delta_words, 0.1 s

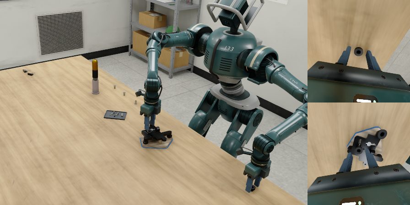R 32 851 1344, 0 100 0, 52 0 85, 39. L 460 926 1039, 0 100 0, 78 0 63, 47. Base. Camera 948, 3 48 88, 100 -6 0

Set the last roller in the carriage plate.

R right 0 L right 0 close 28 B500500500
